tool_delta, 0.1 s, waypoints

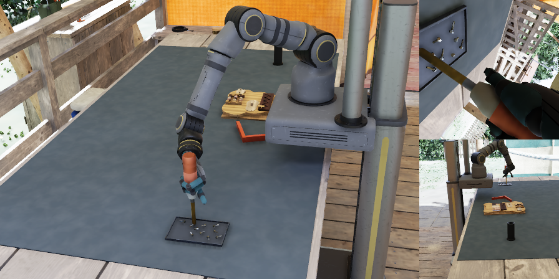R -102 711 1087, -59 38 -71, 79 10 -60, 0, tips 57 79 66, 17 27 69, 4 20 58. Base. Camera 831, -2 46 89, 100 4 0

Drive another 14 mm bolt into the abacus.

R495496514500499499500t497500502i500499492m501504493 B500500500
